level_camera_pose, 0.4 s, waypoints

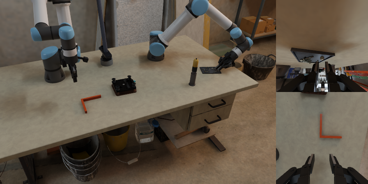R -371 754 1193, 0 100 0, 40 0 -91, 40. L 641 914 1603, -72 64 -27, 36 1 -93, 17. Camera 1715, 1 59 81, 100 -1 0
R407688548500600500540500409040 L660729651428564473536501407017

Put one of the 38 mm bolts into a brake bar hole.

L660732650428564473535501407017
